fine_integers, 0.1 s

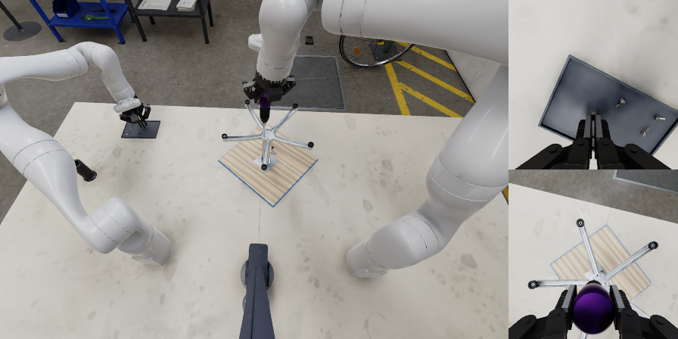R 420 0 1101, 35 10 -93, 25 -97 -1, 36. L 567 518 798, -1 -4 -100, -49 87 -3, 2. Camera -93 4 1570, 51 3 -86, 6 -100 0
41993,16,110116,-30117,-3816,-5688,3633,56670,51763,79817,7950,-30194,631,192

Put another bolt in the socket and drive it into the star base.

41894,220,111121,-30201,-3841,-5534,2678,55455,49052,82096,9169,-29049,2454,0
